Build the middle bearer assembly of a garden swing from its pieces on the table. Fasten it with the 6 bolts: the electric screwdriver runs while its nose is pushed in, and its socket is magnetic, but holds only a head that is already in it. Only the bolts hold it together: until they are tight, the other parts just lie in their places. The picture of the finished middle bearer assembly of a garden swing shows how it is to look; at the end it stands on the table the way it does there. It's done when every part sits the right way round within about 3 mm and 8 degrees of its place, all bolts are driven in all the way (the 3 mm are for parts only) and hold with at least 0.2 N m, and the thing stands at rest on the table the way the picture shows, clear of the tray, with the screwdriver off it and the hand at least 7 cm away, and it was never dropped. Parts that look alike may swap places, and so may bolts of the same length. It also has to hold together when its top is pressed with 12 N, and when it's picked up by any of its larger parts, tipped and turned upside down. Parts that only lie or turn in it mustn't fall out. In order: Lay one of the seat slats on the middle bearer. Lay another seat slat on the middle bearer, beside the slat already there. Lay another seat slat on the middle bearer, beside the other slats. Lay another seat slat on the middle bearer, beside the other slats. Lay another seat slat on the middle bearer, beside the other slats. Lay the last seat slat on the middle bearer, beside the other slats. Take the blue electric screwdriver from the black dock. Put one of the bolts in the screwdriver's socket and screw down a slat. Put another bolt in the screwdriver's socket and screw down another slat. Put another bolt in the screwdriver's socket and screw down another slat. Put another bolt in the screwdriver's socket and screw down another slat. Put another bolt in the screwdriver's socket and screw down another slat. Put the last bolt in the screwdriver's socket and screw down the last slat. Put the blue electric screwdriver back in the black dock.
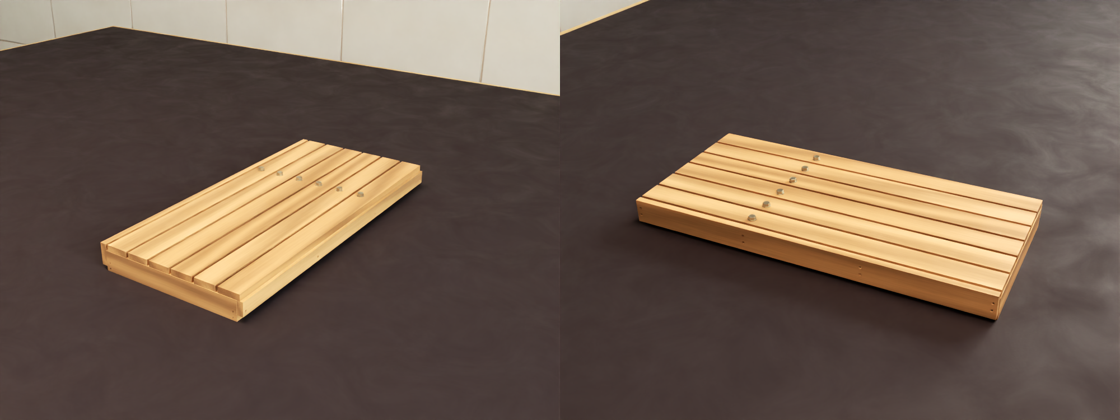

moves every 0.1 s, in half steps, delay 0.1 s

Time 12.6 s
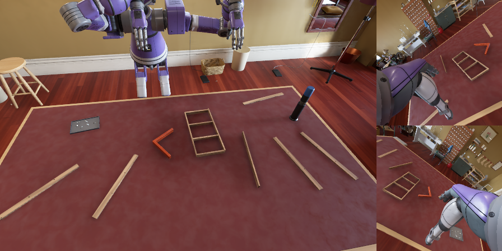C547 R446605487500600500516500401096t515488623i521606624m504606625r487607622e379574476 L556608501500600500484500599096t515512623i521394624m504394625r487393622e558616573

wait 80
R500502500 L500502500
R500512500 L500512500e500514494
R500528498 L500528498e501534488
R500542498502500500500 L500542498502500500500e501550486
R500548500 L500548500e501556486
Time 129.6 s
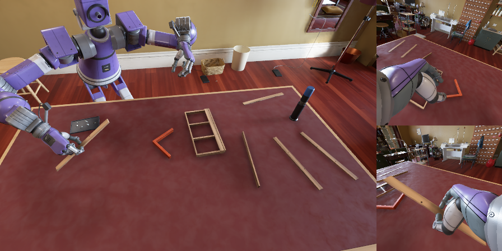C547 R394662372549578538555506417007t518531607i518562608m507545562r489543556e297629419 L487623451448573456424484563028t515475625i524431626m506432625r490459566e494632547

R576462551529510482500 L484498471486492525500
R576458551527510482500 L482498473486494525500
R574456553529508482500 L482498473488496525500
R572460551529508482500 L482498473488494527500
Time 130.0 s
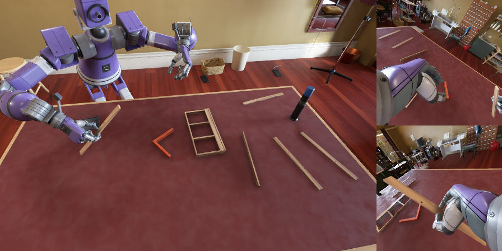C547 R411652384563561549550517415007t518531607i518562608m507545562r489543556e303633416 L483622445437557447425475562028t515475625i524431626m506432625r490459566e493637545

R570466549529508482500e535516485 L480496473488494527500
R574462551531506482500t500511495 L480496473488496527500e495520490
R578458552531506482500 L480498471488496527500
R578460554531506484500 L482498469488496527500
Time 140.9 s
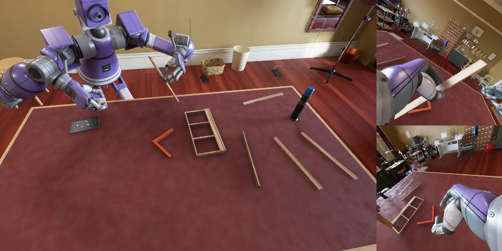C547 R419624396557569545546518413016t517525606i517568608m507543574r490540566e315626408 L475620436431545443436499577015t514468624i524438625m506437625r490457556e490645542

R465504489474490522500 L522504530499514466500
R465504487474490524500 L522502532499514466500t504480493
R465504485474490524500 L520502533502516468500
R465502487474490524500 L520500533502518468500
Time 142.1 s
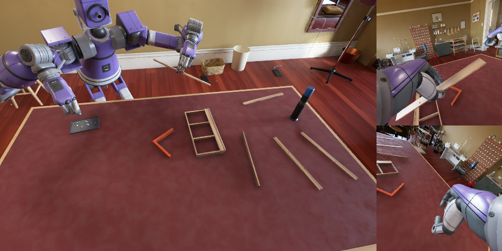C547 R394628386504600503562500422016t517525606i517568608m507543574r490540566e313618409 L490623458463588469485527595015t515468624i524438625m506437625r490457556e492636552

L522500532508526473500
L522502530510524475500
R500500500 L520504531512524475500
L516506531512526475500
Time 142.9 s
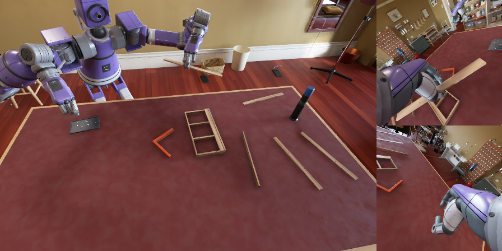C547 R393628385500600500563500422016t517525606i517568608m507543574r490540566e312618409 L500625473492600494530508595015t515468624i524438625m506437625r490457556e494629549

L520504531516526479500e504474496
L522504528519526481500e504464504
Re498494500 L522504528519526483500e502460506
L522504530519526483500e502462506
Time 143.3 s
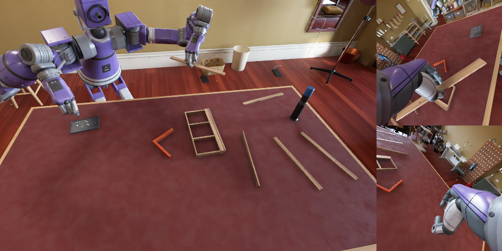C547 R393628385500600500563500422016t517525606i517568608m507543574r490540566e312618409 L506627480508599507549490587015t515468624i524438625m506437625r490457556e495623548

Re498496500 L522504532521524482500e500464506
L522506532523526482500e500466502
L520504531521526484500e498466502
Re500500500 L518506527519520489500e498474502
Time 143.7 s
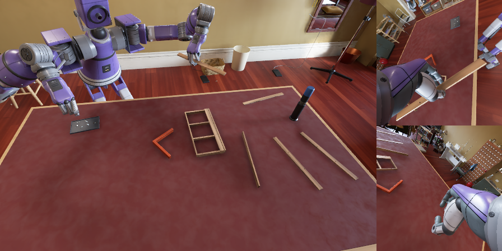C547 R393628385500600500563500422016t517525606i517568608m507543574r490540566e312617409 L511628488523595519562471572015t515468624i524438625m506437625r490457556e495615549

L514508521517516491500t502481493
L509506513510510493500e500490500
L502498504502504498500
L500500502t502481494m500509496
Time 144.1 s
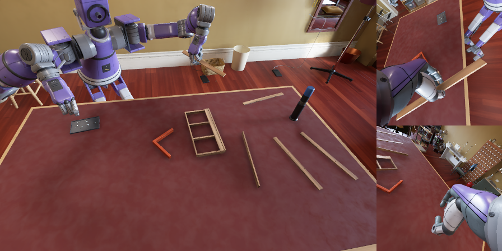C547 R393628385500600500563500422016t517525606i517568608m507543574r490540566e312617409 L514628492531592525567460562015t515468624i524438625m506437625r490457556e495611550

hold
hold
hold
hold
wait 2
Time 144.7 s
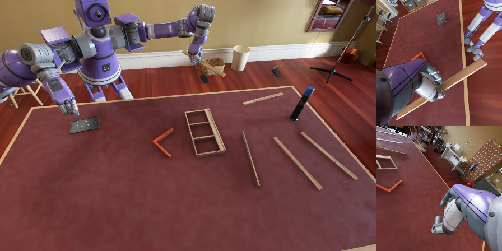C547 R393628385500600500563500422016t517525606i517568608m507543574r490540566e311616410 L514628492531592525567460562015t515468624i524438625m507438625r490457556e495611550

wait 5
B501503495
B502508487
B504514479
Li498510497 B506519470
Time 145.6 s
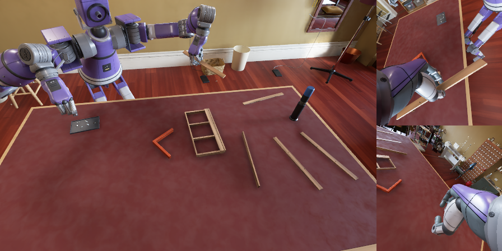C547 R391628386500600500561500421016t517525606i517568608m507543574r490540566e311616411 L515628489531592525569460561015t515468624i524438625m507438625r490457556e497611549

B507523463
B509527456
Li499510497 B510531452
B511533447
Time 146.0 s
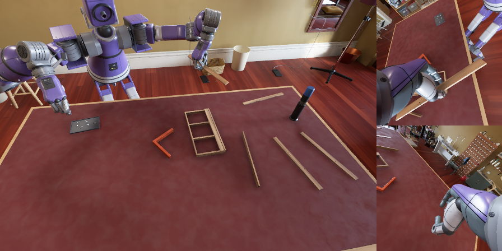C547 R384628388501600500551500414016t517525606i517568608m507543574r490540566e308616422 L520628475534592521576460552015t515468624i523438626m507438625r490457556e508611538

B511534446
B512535444
B512534445
B511533447
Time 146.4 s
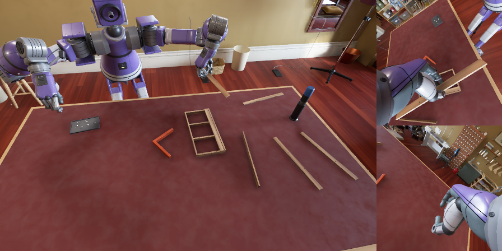C547 R376628392500600500536500407016t517525606i517568608m507543574r490540566e306616438 L524628456537592515583460538015t515468624i524438626m507438625r490457556e523611519

B510531450
B509528456
B508524462
B506520468
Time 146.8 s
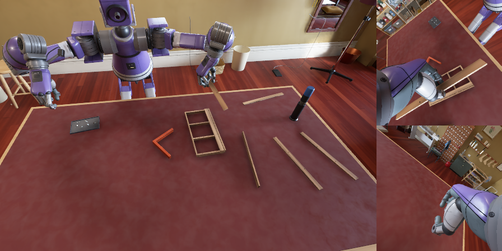C547 R369628396500600500522500402016t517525606i517568608m507543574r490540566e307616453 L525628438539592509588460526015t515468624i524438626m507438625r490457556e533611500

B504515476
B503509485
B501504493
hold
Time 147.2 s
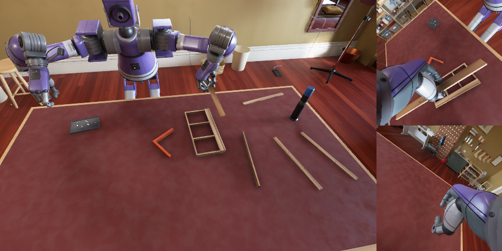C547 R366628399500600500515500401016t517525606i517568608m507543574r490540566e308616461 L525628430539592507590460520015t515468624i524438626m507438625r490457556e537611490

hold
hold
hold
hold
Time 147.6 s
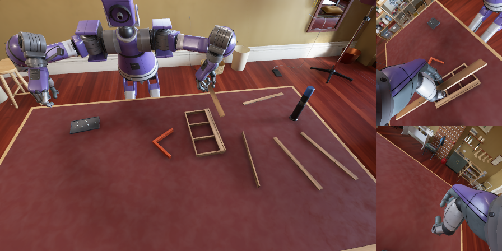C547 R366628399500600500515500401016t517525606i517568608m507543574r490540566e308616461 L524628430539592507590460520015t515468624i524438626m507438625r490457556e537611490

hold
hold
Lt503480494
hold
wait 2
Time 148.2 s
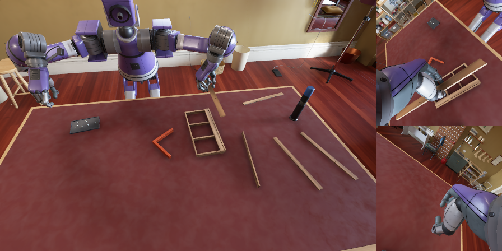C547 R366628399500600500515500401016t517525606i517568608m507543574r490540566e308616461 L524628430539592507590460520015t515468625i524438626m507438625r490457556e537611490

hold
Lt502481493
hold
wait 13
L500504500
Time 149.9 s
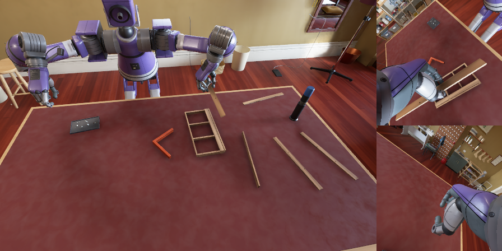C547 R366628399500600500515500401016t517525606i517568608m507543574r490540566e308616461 L524628430539592507590460520015t515468624i524438626m507438625r490457556e537611490

L502516500e505500512
L502534504
L501556508
L501578510e515522537
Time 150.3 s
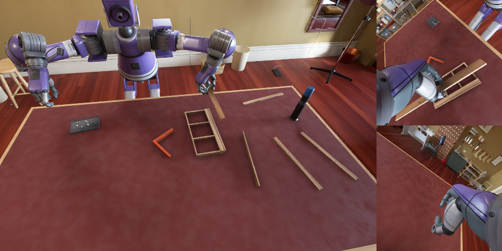C547 R366628399500600500515500401016t517525606i517568608m507543574r490540566e308616461 L525634431539592507589460520015t515468624i524438626m507438625r490457556e538611492

L503590508498500500500
L504594506
L506598504
L506598502
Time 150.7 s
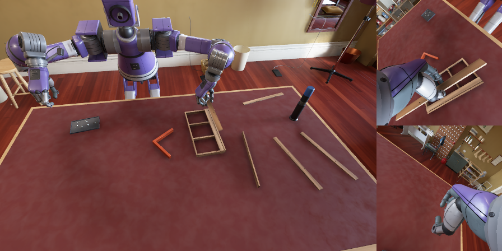C547 R366628399500600500515500401016t517525606i517568608m507543574r490540566e308616461 L525654432540592506589460520015t515468624i524438626m507438625r490457556e541617499

L504600502498500502500
L504592502
L504574500
L502558500
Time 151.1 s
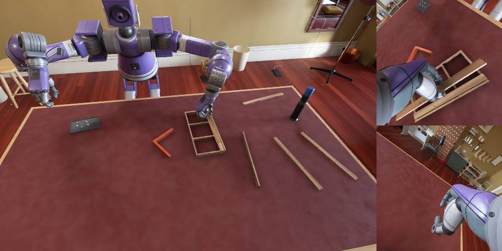C547 R366628399500600500515500401016t517525606i517568608m507543574r490540566e308616461 L526675432539592506590461521015t515468624i524438626m507438625r490457556e542623503

L498540500
L498524500
hold
L500502500
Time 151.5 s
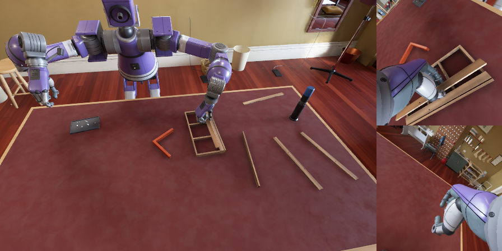C547 R366628399500600500515500401016t517525606i517568608m507543574r490540566e308616461 L526683432539592506590461521015t515468624i524438626m507438625r490457556e541626503

hold
hold
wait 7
Lm499508497
hold
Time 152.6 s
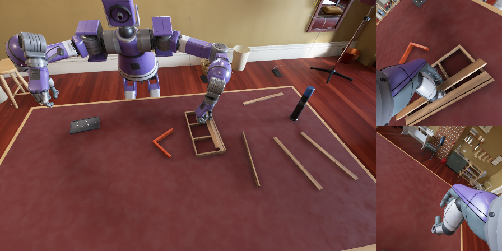C547 R366628399500600500515500401016t517525606i517568608m507543574r490540566e308616461 L526683432539592505590461521015t515468624i524438626m507438625r490457556e541626503

hold
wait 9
Lm499509496
hold
hold
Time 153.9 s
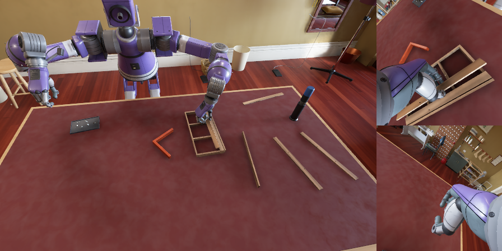C547 R366628399500600500515500401016t517525606i517568608m507543574r490540566e308616461 L526683432539592505590461521015t515468624i524438626m506437625r490457556e541626503

hold
L500502500
L500510500498500500500
L502518500498502502500
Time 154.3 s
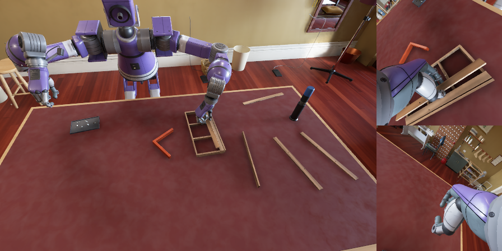C547 R366628399500600500515500401016t517525606i517568608m507543574r490540566e308616461 L526683432539592505590461521015t515468624i524438626m506437625r490457556e541626503

L502522500498502502500
L502524500498502502500
L502522500496502502500
L502518500498502504500
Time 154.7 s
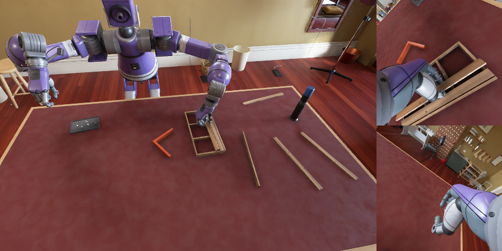C547 R366628399500600500515500401016t517525606i517568608m507543574r490540566e308616461 L527688432537593503591463520015t515468624i524438626m506437625r490457556e541627504

L500510502
hold
L500500500
hold
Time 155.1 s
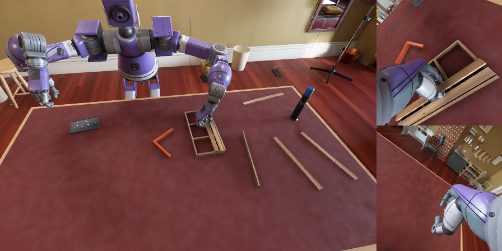C547 R366628399500600500515500401016t517525606i517568608m507543574r490540566e308616461 L527690432536593502591464520015t515468624i524438626m506437625r490457556e541628504

hold
hold
Lt501481494
hold
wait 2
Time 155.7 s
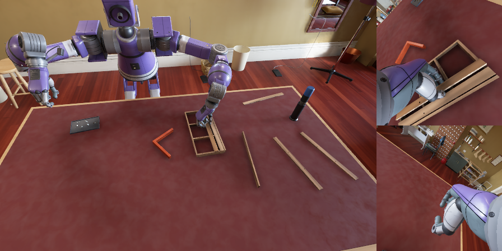C547 R366628399500600500515500401016t517525606i517568608m507543574r490540566e308616461 L527690432536593503591464520015t514468625i524438626m506437625r490457556e541628504

hold
Lm500508497
hold
hold
Lt503481493
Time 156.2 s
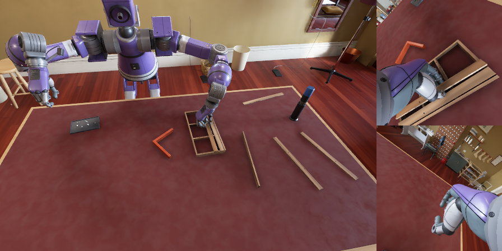C547 R366628399500600500515500401016t517525606i517568608m507543574r490540566e308616461 L527690432536593502591464520015t514468625i524438626m507437625r490457556e541628504

hold
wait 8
Lm499509496
Lt501490497i499505498m500505498
Lt500499500i500501500m501500500
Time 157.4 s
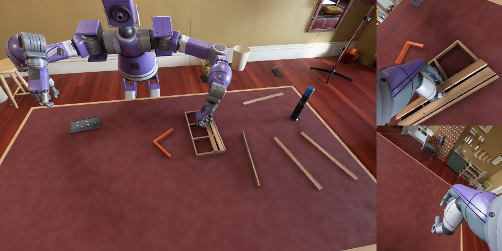C547 R366628399500600500515500401016t517525606i517568608m507543574r490540566e308616461 L527690432536593502591464520015t515468624i524438626m507437625r490457556e541628504

Lt500501500i500499500m500499500
Lt500501500i500498500m500498500
Lt500501500i500498500m500498500
Lt500502500i500497500m500497500
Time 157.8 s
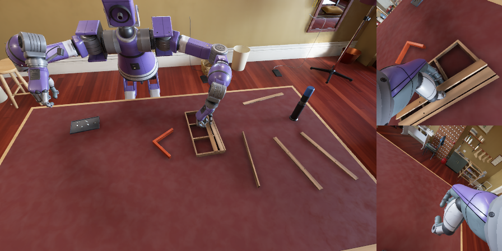C547 R366628399500600500515500401016t517525606i517568608m507543574r490540566e308616461 L527690432536593502591464520019t514470625i524436626m507436626r490457556e541628504

Lt500503500i500497500m500497500
Lt500503500m500498500r500501503
Lm499500500r500501505
Lr500501505
